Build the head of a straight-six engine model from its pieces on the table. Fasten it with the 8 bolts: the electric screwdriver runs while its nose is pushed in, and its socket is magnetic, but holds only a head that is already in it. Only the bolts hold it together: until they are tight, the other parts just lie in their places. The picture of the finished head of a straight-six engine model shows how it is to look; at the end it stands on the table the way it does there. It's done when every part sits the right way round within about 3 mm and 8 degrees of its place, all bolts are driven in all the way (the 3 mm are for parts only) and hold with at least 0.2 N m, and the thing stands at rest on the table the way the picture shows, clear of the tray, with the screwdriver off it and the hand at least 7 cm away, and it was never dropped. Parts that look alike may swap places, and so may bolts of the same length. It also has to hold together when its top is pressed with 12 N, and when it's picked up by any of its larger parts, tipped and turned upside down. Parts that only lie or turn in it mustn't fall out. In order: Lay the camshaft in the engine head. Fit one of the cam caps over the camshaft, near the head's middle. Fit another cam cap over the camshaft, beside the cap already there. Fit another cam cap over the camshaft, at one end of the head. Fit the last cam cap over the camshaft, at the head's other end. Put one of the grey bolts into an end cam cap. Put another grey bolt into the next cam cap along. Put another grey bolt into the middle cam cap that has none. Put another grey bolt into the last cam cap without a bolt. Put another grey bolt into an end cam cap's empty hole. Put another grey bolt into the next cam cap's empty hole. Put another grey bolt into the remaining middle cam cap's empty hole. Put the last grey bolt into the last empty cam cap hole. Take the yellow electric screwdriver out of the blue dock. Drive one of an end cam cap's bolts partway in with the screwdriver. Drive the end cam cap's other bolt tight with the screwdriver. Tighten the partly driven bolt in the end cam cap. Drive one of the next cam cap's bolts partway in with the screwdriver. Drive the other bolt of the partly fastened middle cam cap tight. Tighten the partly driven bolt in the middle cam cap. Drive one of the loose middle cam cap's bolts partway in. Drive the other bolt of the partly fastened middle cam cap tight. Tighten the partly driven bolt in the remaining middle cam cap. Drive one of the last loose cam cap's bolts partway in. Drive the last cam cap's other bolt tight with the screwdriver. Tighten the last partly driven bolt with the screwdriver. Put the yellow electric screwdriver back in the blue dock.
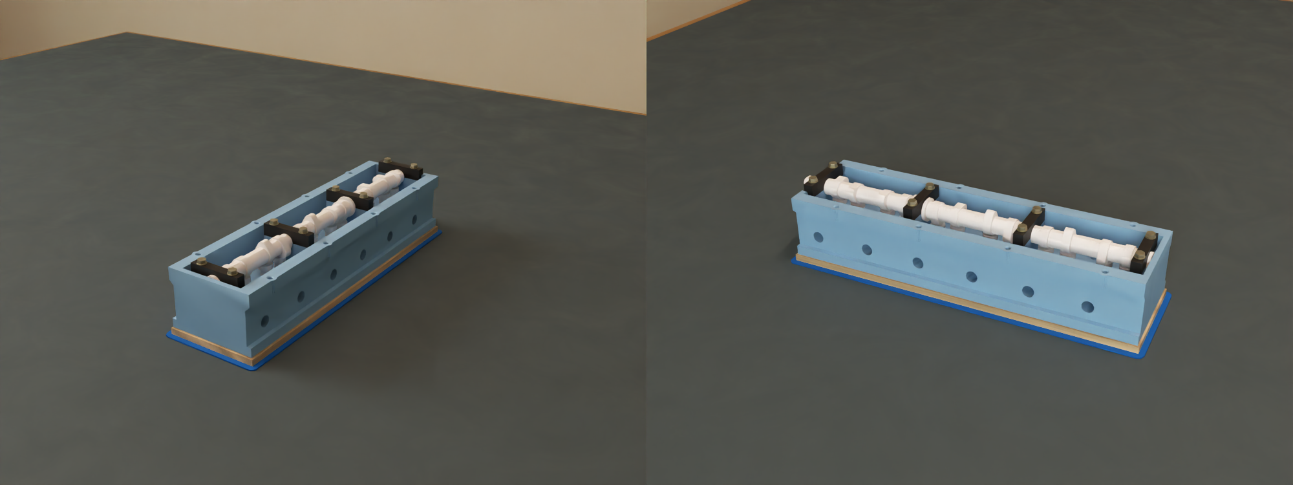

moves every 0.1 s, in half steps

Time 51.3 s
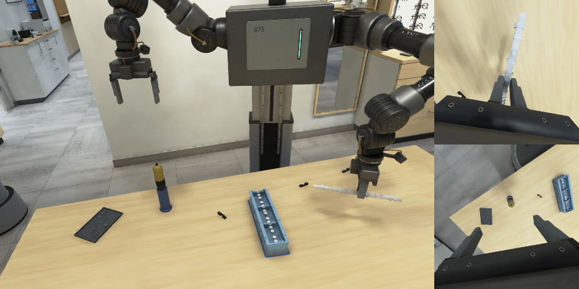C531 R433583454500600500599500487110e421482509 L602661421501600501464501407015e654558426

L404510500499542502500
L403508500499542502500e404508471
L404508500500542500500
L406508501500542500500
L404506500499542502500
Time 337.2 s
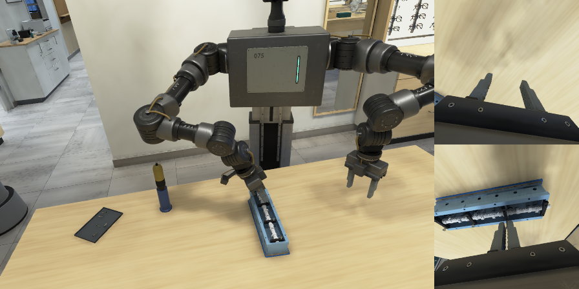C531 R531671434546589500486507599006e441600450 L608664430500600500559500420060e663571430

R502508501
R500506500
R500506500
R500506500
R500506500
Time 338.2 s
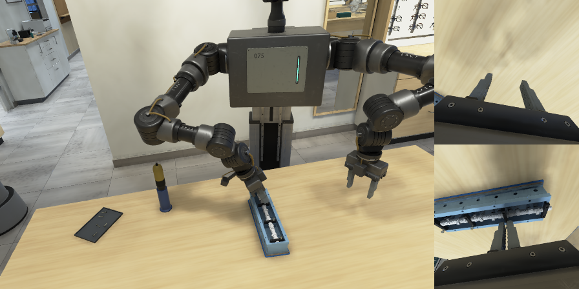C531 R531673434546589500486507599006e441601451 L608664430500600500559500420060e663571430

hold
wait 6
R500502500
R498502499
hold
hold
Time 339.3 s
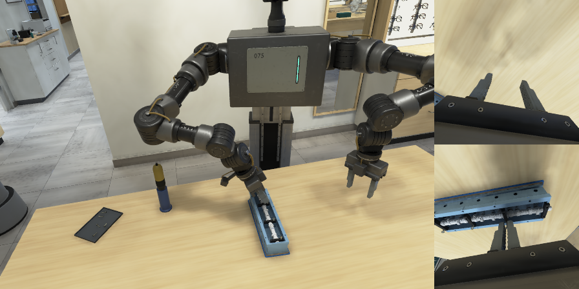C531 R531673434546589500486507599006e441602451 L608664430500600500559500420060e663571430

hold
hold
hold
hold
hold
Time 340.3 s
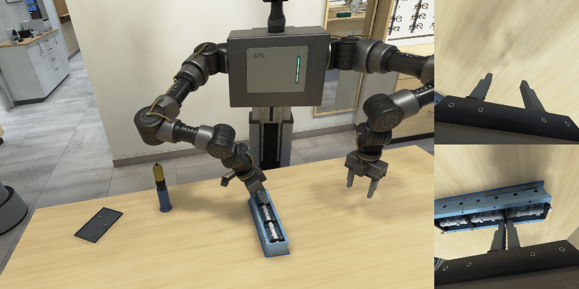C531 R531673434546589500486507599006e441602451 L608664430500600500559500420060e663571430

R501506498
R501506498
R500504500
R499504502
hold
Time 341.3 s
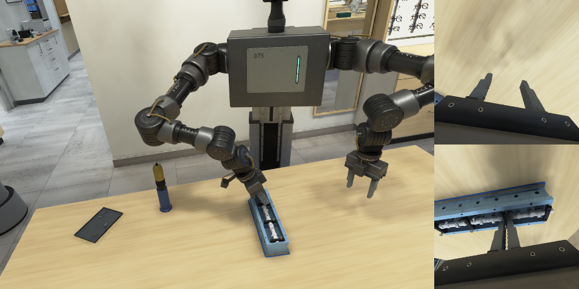C531 R531675434546589500486507599006e441603451 L608664430500600500559500420060e663571430

hold
hold
hold
R502500501500500500514
R502500501500500500505
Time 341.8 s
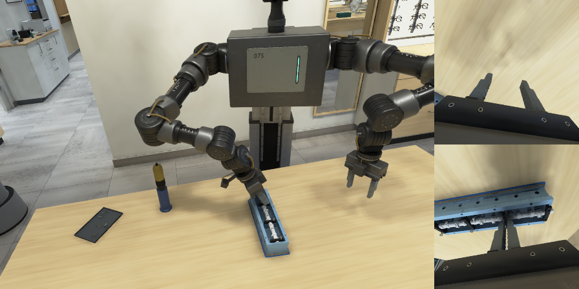C531 R531675434546589500486507599006e441603451 L608664430500600500559500420060e663571430

hold
hold
hold
hold
hold
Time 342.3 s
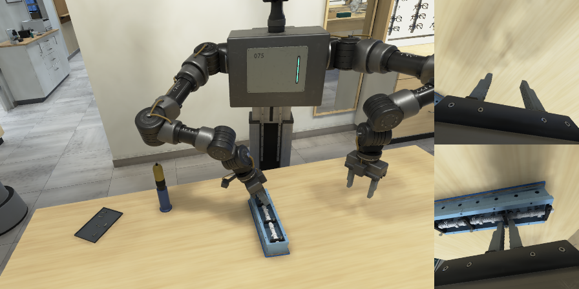C531 R531675434546589500486507599011e441603451 L608664430500600500559500420060e663571430

hold
hold
hold
hold
hold
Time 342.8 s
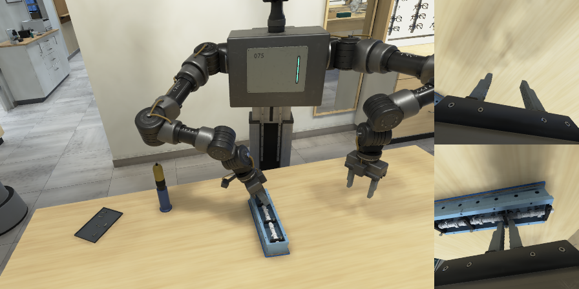C531 R531675434546589500486507599011e441603451 L608664430500600500559500420060e663571430

hold
hold
hold
hold
hold
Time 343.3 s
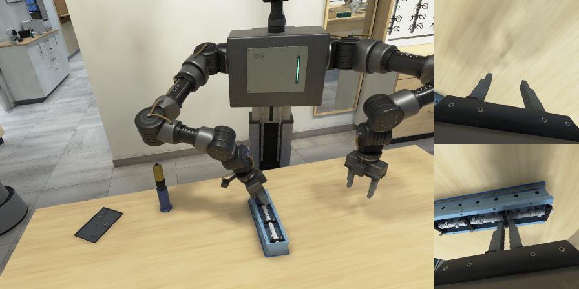C531 R531675434546589500486507599011e441603451 L608664430500600500559500420060e663571430

hold
hold
hold
hold
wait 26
R498496499
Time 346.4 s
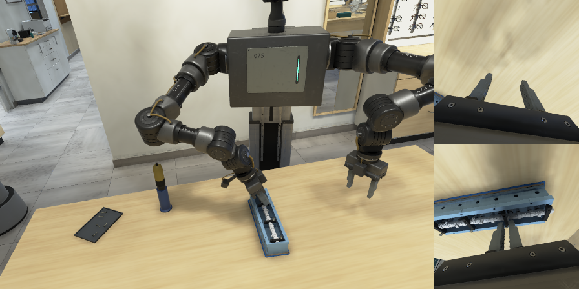C531 R531675434546589500486507599011e441603451 L608664430500600500559500420060e663571430

R498494499
R500490500
R500486500
R492478497499500502500
R482472498501500503500
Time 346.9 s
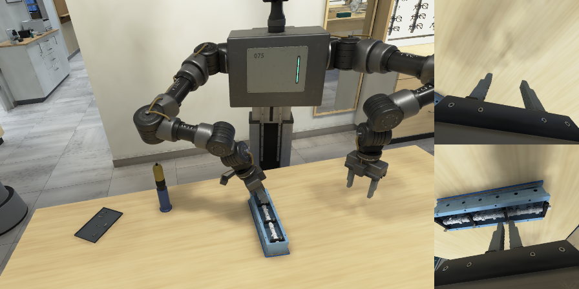C531 R530671433545589500486507599011e441601451 L608664430500600500559500420060e663571430

R465466496501500504500
R451464493500500506500
R434460489499502508500
R423458490501502509500
R415458487500500511500
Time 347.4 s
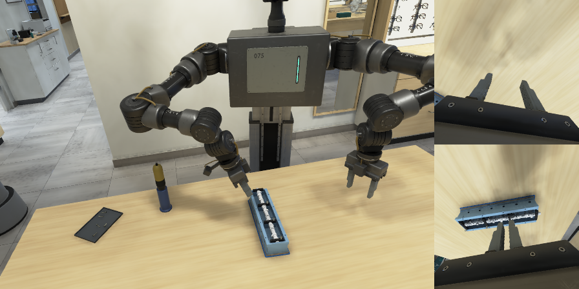C531 R514660431540592500486506599011e432591453 L608664430500600500559500420060e663571430

R415462489500500513500
R410466490501500515500e460448522
R410468492501500515500e463438521
R405470492500500517500e464434523
R402472495500502517500e467434527
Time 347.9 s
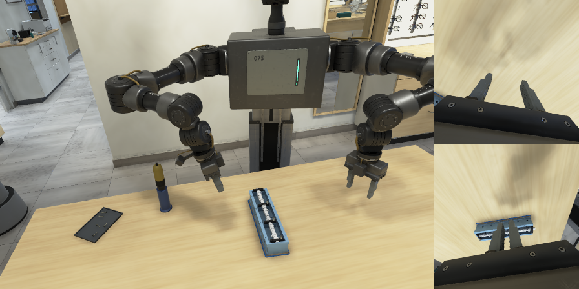C531 R490652429527596499486505599011e421576459 L608665430500600500559500419060e663571430

R399476496500502519500e470436530
R397480498500502519503e475434529
R395490503499502521500e475450529
R396486501499500521500e479448531
R394494505501500522500e484452528
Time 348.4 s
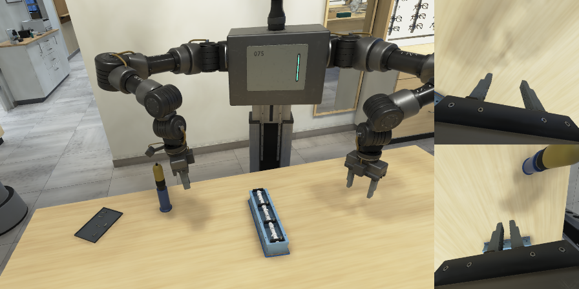C531 R463648429510600499486503599014e414561468 L608665430500600500559500420060e663570430

R396492506498502523496e486460529
R397492504498502525500
R394500507500502525500
R394504507500502523500
R393508509498502525500e482498526
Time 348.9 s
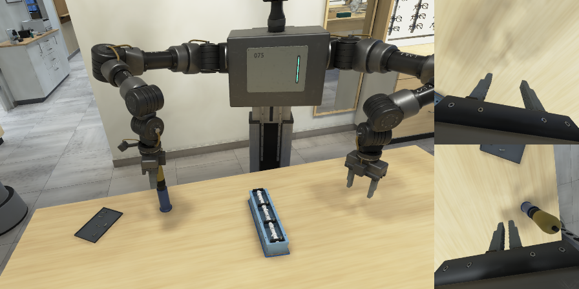C531 R435647430489599498488501599010e409556475 L608664430500600500559500420060e663571430

R394512511497502527500
R398514513497502527500
R401520516499502527500
R400524518499502527500
R404532519499502527500e490518516
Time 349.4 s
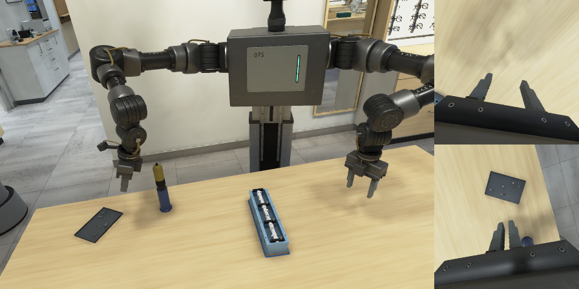C531 R408652434466594497490500599010e405558481 L608664430500600500559500420060e663571430

R408538521496502528500
R417546524496502528500
R431552527497500527500
R443562529497500527500
R456570529498502525500
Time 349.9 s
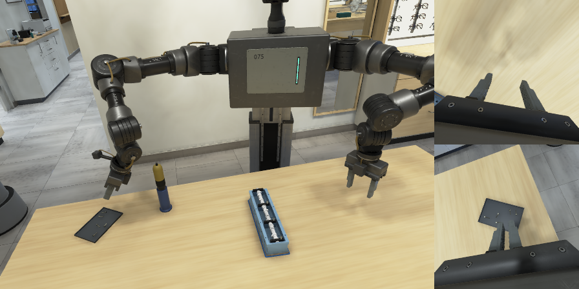C531 R389666441445583496491499600010e403567483 L608664430500600500559500420060e663571430

R470572530497502520500e502562494
R482568528497500516500e501566503
R488558521498500512500
R495544515499500508500
R499532508e504528499
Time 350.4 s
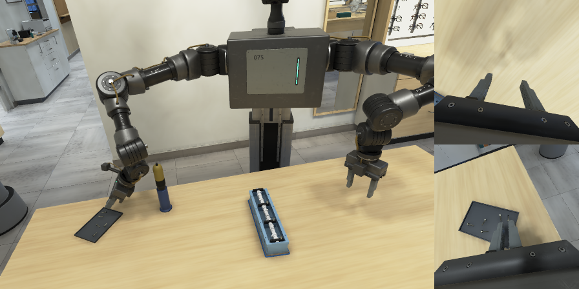C531 R385680446436577495492499600010e404580481 L608664430500600500559500420060e663571430

R501520503
hold
hold
hold
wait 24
R497500501
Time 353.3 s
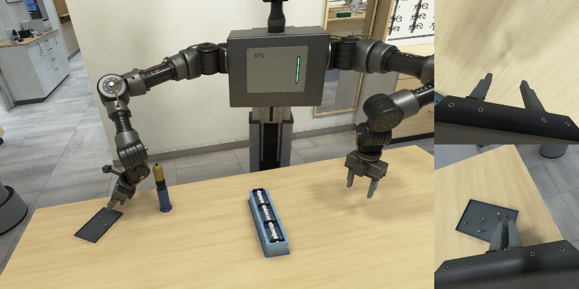C531 R385683447436576495491499600010e404582482 L608664430500600500559500420060e663571430

R493502502500502500500
R487506502500506500500
R478508501500508500500
R477512500500508500500e497516508
R478514501500506500500
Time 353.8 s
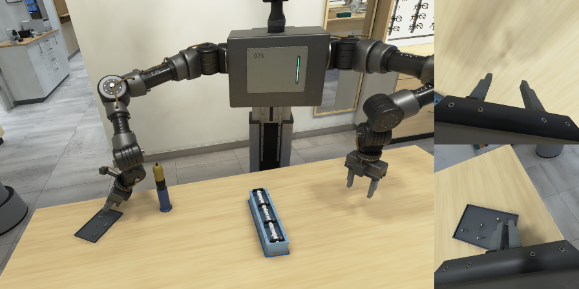C531 R381684447436576498496499600010e404584482 L608664430500600500559500420060e663571430

R485516501500504500500
R494512498
R500510500
R500506500
R500504500
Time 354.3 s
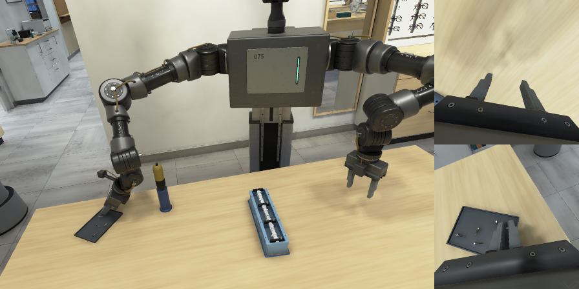C531 R379688447436576499498499600010e405587482 L608664430500600500559500420060e663571430

hold
hold
R500500500500500500490
hold
hold
hold
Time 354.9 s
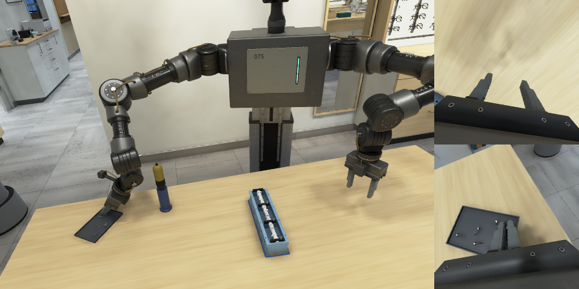C531 R379688447435576499498499600006e405587482 L608664430500600500559500420060e663571430

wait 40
R499498502
R499496502
R500492500
R501488498
R501482498
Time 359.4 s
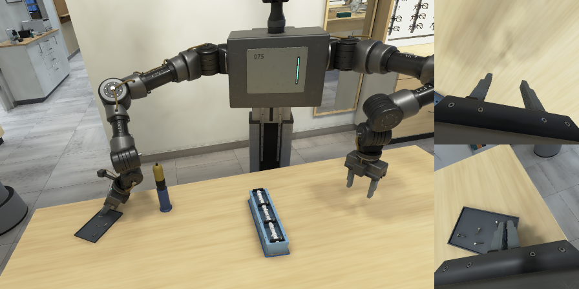C531 R379686447436576499498499600006e404586483 L608664430500600500559500420060e663571430

R499474497
R496466492501500496500
R491456482500500494500
R490448475501500490500
R495440466501500485500
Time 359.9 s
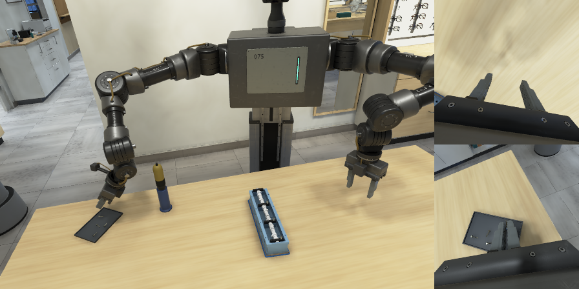C531 R378677444439579500498499600006e402580485 L608664430500600500559500420060e663571430

R503432461502500482500
R515430458504500478500
R528434461503498473500
R549438464502498469500e506456489
R564444469503498467500e511446481
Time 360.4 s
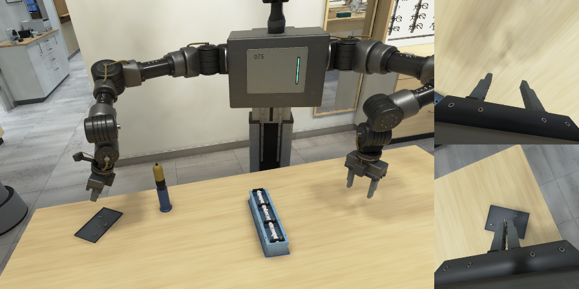C531 R383659434458591501497497600006e402570485 L608664430500600500559500420060e663571430

R577450474505498468500
R584456479505498468500e513454481
R592464486503498467500
R598468492503500467500e510460489
R602476500503498467500
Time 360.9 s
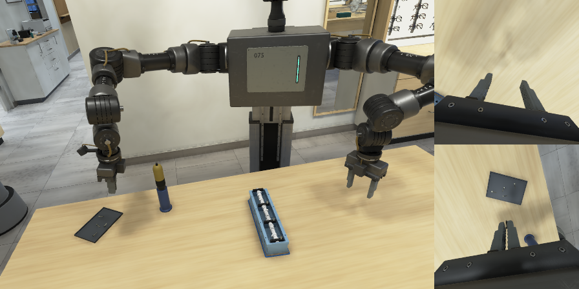C531 R406648429485599504494495600006e404558482 L608664430500600500559500420060e663571430

R603478502503498467500e506480496
R602486504504498470500
R602490506504498472500
R603494509502498471500
R604496511502500471500
